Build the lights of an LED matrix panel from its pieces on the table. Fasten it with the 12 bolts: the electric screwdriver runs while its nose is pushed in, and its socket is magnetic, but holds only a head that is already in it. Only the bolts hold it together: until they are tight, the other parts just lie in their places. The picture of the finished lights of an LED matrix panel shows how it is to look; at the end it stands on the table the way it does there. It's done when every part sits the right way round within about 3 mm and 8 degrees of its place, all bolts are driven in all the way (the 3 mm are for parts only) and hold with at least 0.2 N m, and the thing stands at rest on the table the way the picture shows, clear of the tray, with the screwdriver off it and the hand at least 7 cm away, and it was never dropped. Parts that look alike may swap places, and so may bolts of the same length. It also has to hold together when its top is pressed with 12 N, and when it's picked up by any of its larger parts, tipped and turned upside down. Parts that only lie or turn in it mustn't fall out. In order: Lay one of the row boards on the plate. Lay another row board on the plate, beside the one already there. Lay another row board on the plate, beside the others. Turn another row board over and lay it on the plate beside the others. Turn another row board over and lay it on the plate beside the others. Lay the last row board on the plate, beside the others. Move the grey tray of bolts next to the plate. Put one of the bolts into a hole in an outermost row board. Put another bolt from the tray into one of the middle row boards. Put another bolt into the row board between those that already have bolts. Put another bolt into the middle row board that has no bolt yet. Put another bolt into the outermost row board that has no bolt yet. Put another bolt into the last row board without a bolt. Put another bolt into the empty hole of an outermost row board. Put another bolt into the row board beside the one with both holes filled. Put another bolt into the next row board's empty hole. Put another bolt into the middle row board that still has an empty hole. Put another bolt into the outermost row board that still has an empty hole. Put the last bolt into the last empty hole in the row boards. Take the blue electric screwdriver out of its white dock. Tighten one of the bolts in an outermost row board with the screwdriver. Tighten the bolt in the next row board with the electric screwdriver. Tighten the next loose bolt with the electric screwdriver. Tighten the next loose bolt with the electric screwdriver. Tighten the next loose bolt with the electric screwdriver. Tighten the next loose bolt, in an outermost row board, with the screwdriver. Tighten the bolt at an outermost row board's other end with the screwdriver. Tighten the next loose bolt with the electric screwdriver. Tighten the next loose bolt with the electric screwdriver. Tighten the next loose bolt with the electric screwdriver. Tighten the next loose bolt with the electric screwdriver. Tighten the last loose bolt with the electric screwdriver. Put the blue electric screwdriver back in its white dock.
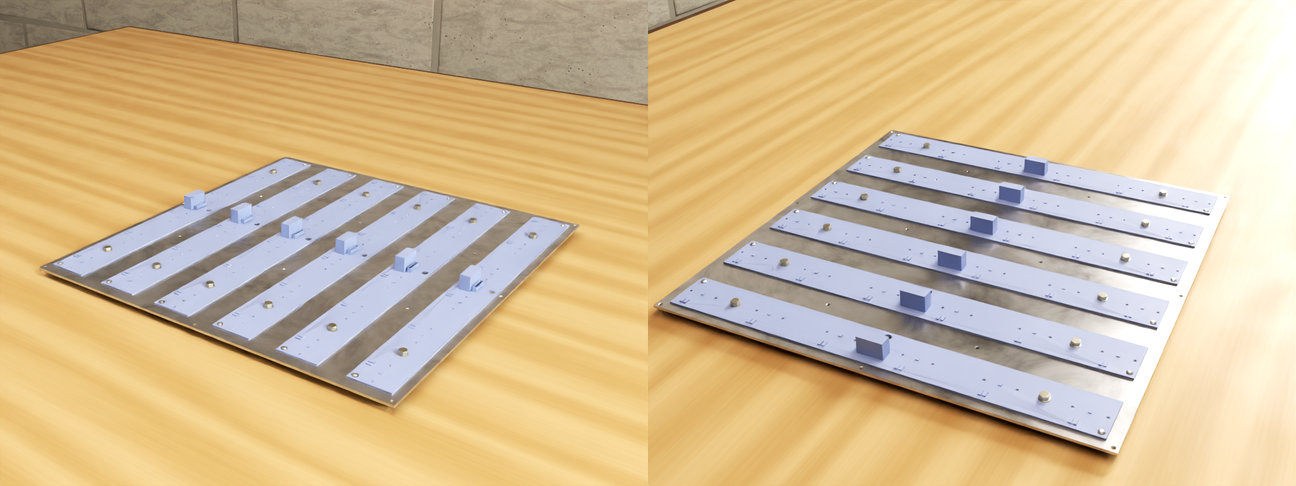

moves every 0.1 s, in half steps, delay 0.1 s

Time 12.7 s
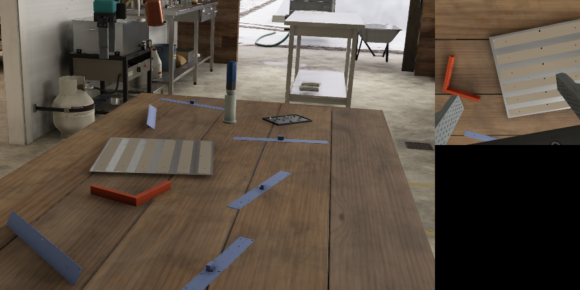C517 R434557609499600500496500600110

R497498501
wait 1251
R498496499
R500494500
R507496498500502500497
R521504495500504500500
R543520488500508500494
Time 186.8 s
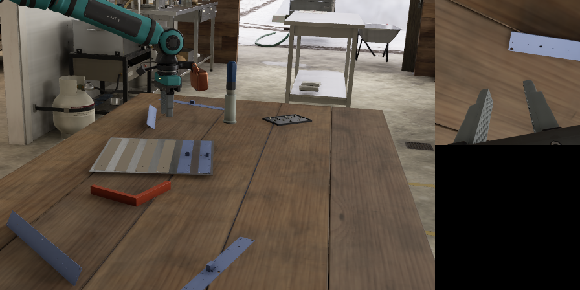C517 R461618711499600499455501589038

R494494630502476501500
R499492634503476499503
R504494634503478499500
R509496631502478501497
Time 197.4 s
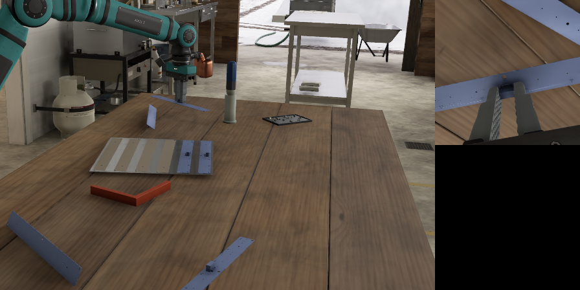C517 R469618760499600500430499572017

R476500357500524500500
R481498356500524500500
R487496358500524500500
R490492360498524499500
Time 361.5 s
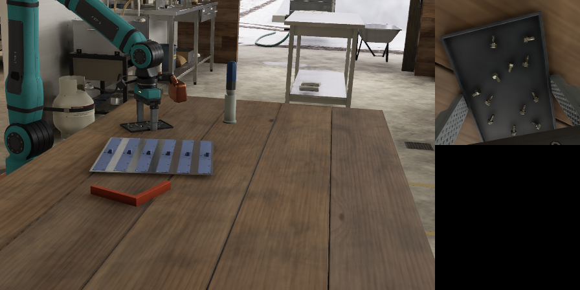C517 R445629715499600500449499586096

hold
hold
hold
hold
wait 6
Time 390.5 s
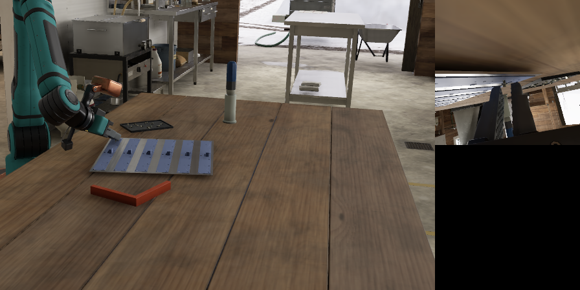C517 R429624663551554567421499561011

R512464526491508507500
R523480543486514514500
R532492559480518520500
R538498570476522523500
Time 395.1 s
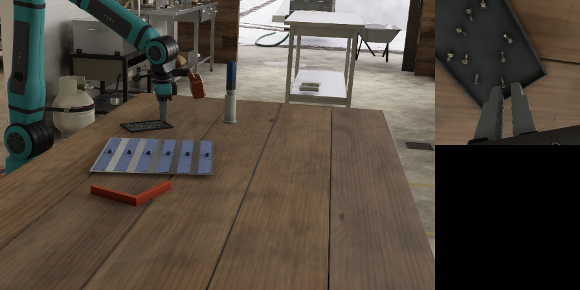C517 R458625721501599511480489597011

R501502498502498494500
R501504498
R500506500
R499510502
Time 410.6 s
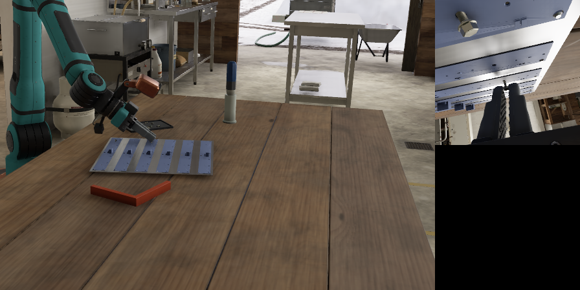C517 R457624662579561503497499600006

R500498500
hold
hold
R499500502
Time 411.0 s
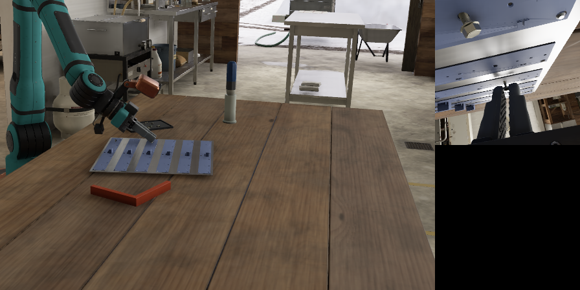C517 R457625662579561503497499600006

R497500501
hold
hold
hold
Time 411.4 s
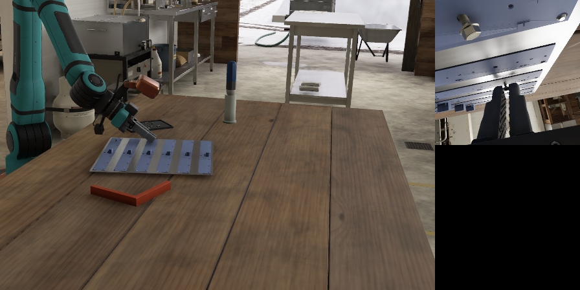C517 R457625662580561503497499600006

hold
R497498501
hold
hold
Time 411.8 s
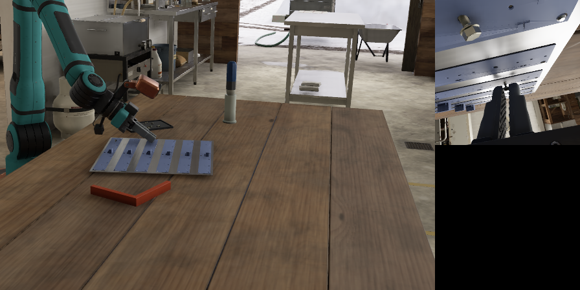C517 R457625662580561503497499600006

hold
hold
hold
hold
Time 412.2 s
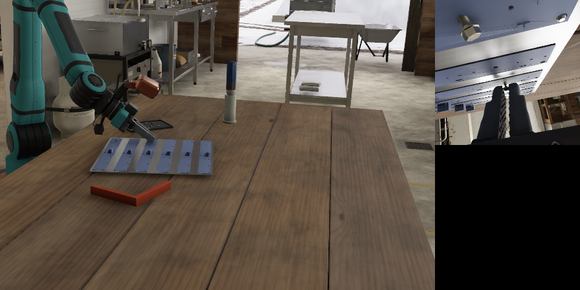C517 R457625662580560503497499600006

hold
hold
hold
hold
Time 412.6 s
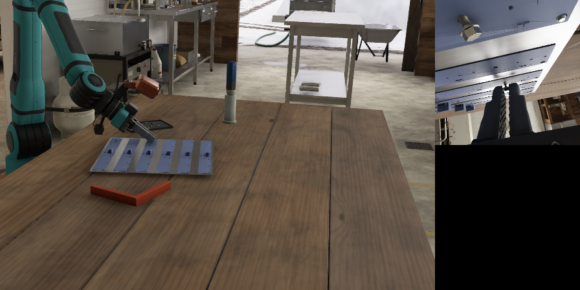C517 R457625662580560503497499600006

hold
hold
hold
hold
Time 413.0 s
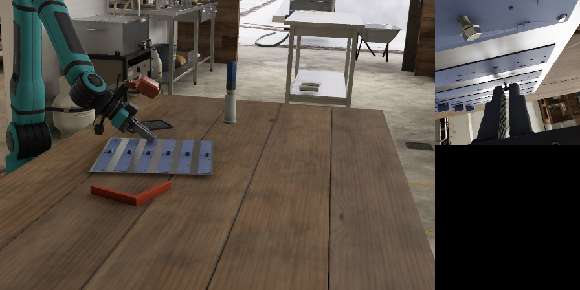C517 R457625662580560503497499600006

hold
hold
hold
hold
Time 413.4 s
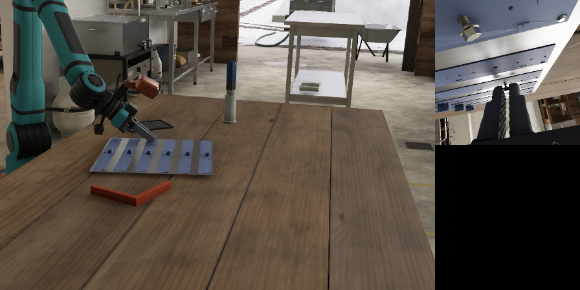C517 R457625662580560503497499600006

hold
hold
hold
hold
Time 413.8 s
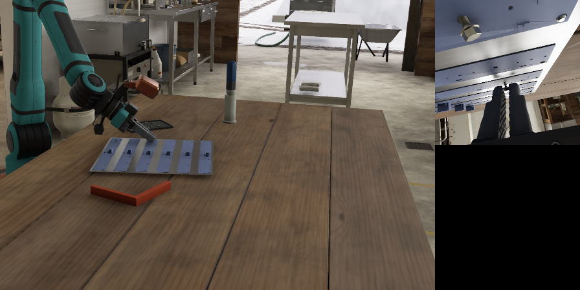C517 R457625662580560503497499600006

hold
hold
hold
hold
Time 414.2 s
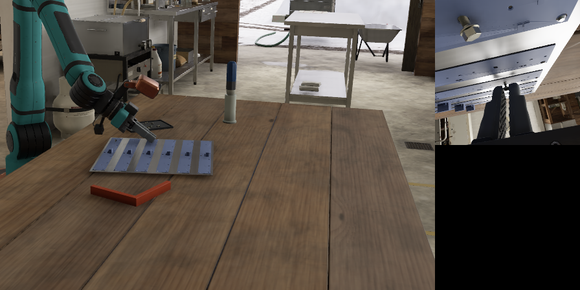C517 R457625662580560503497499600006

hold
hold
hold
hold
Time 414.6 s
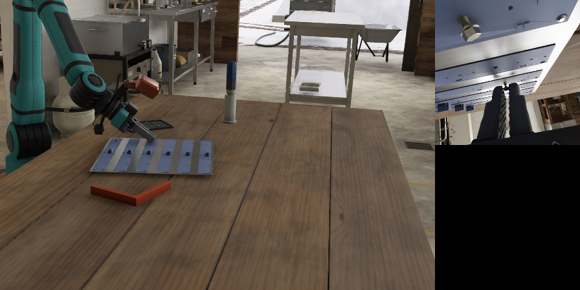C517 R457625662580560503497499600006

hold
hold
hold
hold
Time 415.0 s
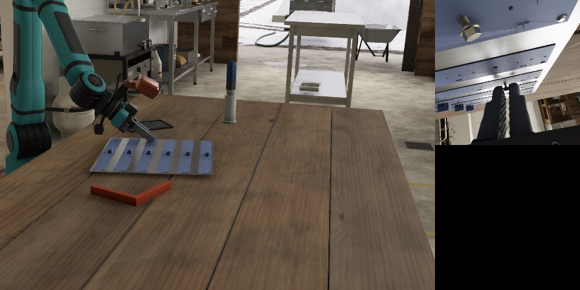C517 R457625662580560503497499600006

hold
hold
hold
hold
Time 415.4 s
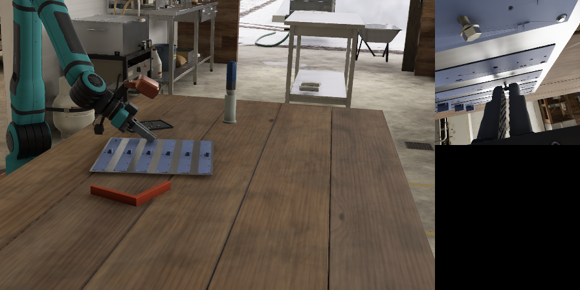C517 R457625662580560503497499600006

hold
hold
hold
hold
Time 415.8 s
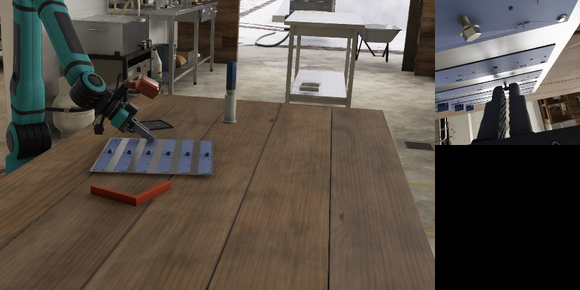C517 R457625662580560503497499600006

hold
hold
hold
hold
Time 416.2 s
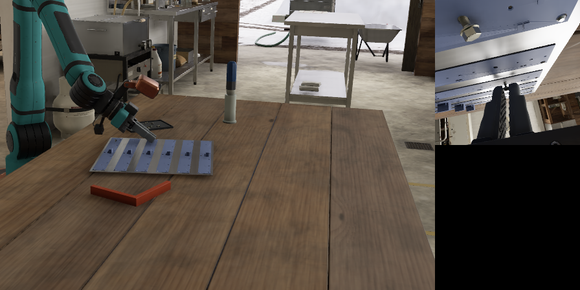C517 R457625662580560503497499600006

hold
hold
hold
hold
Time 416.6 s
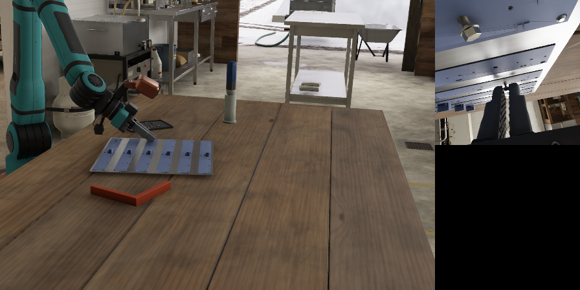C517 R457625662580560503497499600006

hold
hold
hold
hold
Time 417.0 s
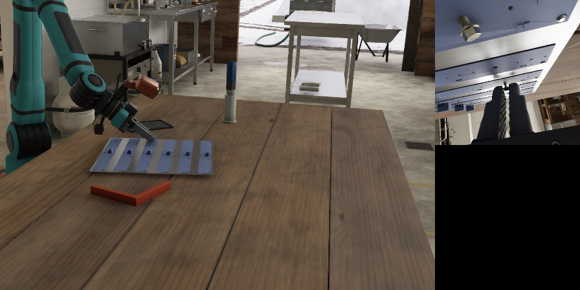C517 R457625662580560503497499600006

hold
hold
hold
hold
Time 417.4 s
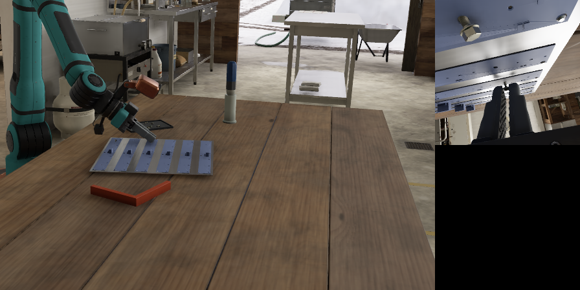C517 R457625662580560503497499600006

hold
hold
hold
hold
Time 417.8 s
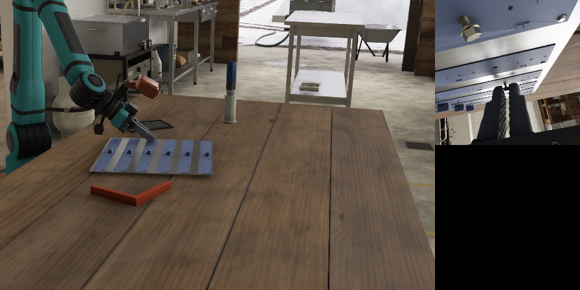C517 R457625662580560503497499600006

hold
hold
hold
hold
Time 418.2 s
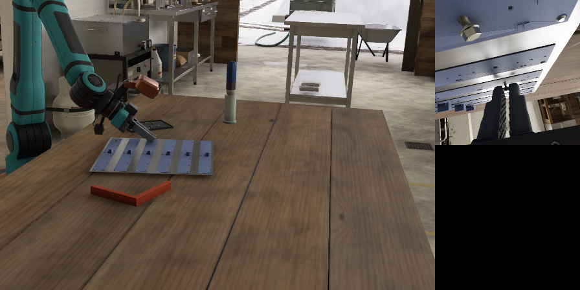C517 R457625662580560503497499600006

hold
hold
hold
hold
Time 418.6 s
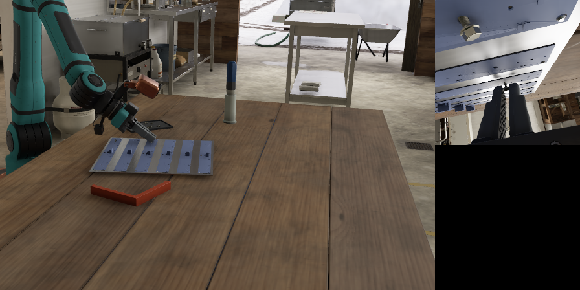C517 R457625662580560503497499600006

hold
hold
hold
hold
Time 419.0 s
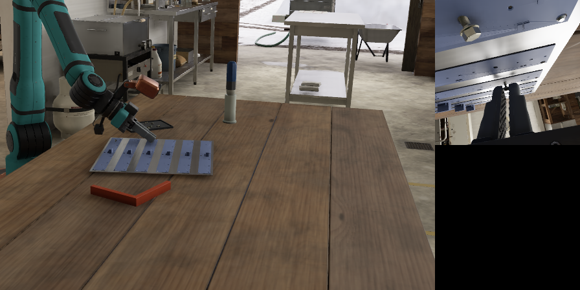C517 R457625662580560503497499600006

hold
hold
hold
hold
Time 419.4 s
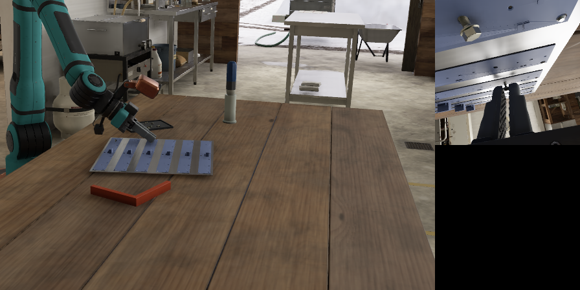C517 R457625662580560503497499600006

R497498501500500500509
hold
R497498501500500500514
R497496501498500499505
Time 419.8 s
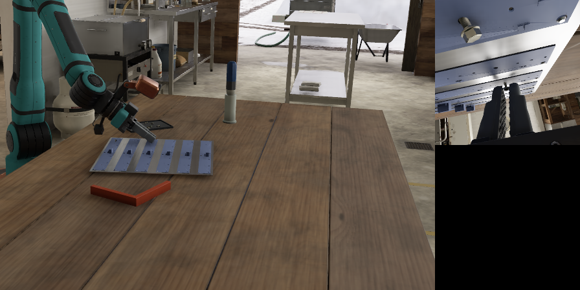C517 R457625662580560503497499600007

R498492499
R497474501
R497456503500502500500
R497450507500502504500
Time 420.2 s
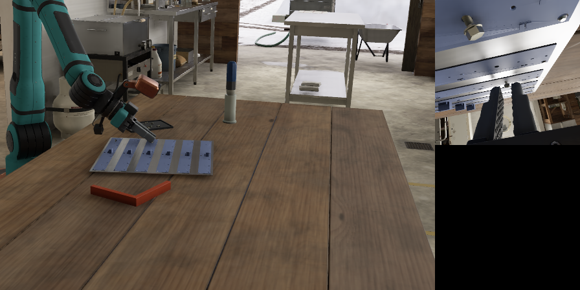C517 R457624661580560503497499600012

R496456516499504508500
R498474533497506518500
R499490555497508526500
R501500573496512535500
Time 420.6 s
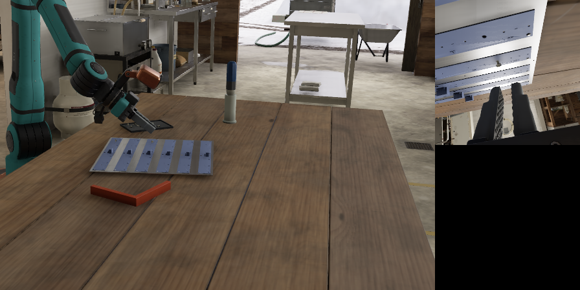C517 R457618664577564501499500600012

R501502584495514541500
R500502587496514545500
R500502587496514545500
R500504587496514545500
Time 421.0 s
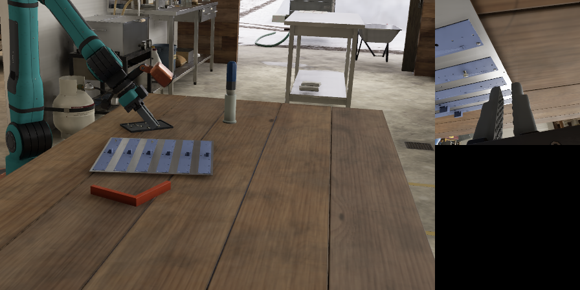C517 R457618676561579495505502600012

R500502587496514545500
R499502589496514545500
R499502589496512545500
R497502588498512546500
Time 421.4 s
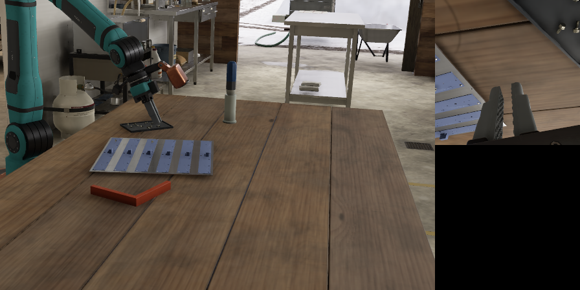C517 R457619689542590490511506599012

R498500587498512546500
R500502581499512542500
R499508572499510538503
R499518553500506528500
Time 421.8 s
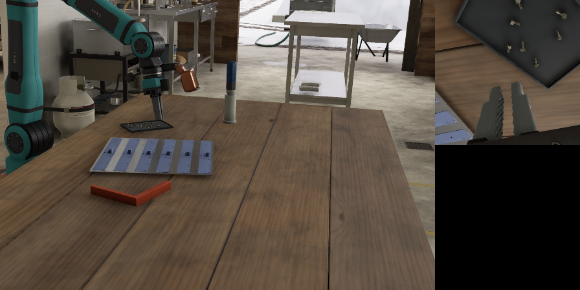C517 R457620704514598486516512598012

R498526535500504517496
R497524518
R498516510501500503500
R499508504
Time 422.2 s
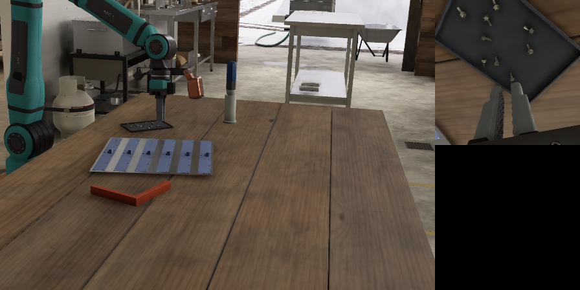C517 R457624711501599486517514598011

hold
hold
hold
hold
hold
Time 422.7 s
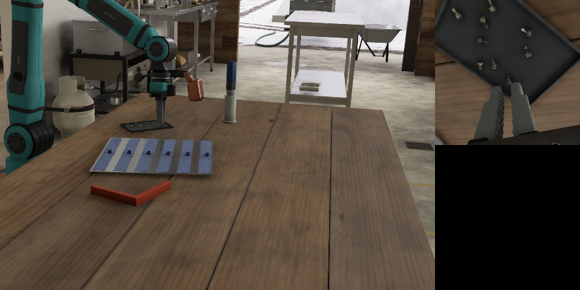C517 R457625711501599486516514598011

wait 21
R499500502500502500500
R499502504
R499504504500504500500
R499506504
R499508502
R499510502
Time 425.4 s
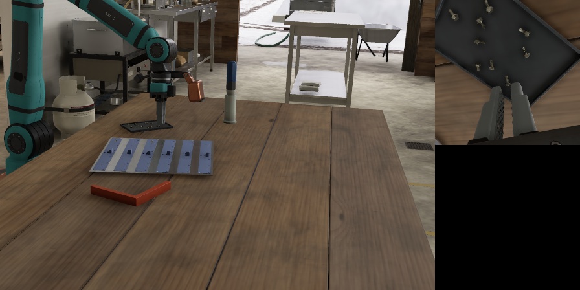C517 R457626712500599486518514597011

R499510504
R497510503
hold
R497504501
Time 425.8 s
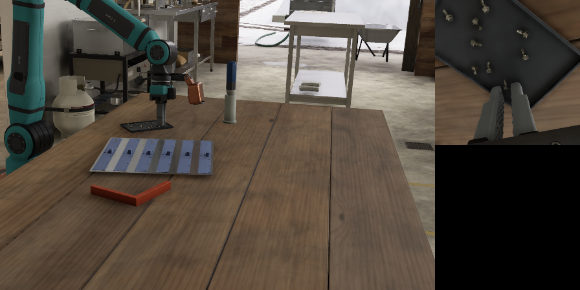C517 R457628712500599486518514597011

hold
R497500501500500500489
hold
R498500499
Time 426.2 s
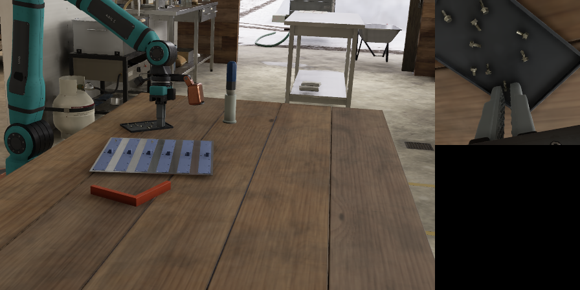C517 R457628712500599486518514597006

hold
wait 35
R499498502
R499488502
R499472502
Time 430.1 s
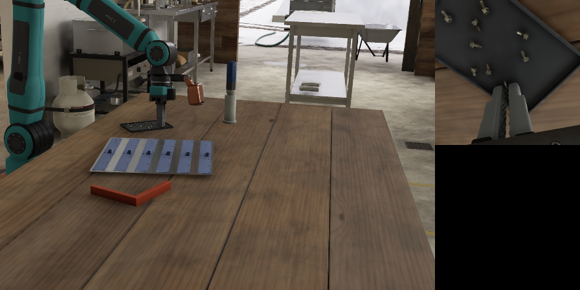C517 R457628712500599486518514597006

R498448499
R496434494501500498500
R493444478499498491500
R489462462500496483500
